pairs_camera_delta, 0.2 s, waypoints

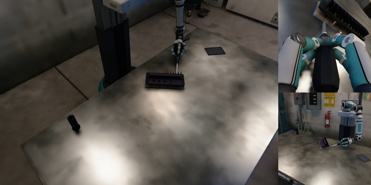R 304 -286 1441, -16 91 -39, -92 1 39, 26, tips 0 -20 145, 20 -6 145, 12 18 146, -13 18 146, -21 -6 145. Base. Camera 973, -1 -65 -76

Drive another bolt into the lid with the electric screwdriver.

position x=-1 y=+2 z=-2 rotation rx=+0.0 ry=-0.1 rz=+0.1 grip=-15 thumb thumb_x=-3 thumb_y=+23 thumb_z=-15 index index_x=-32 index_y=+8 index_z=-23 middle middle_x=-32 middle_y=-28 middle_z=-33 ring ring_x=+27 ring_y=-34 ring_z=-38 little little_x=+37 little_y=+19 little_z=-34 | base forward=+0 left=+0 turn_left=+0.0
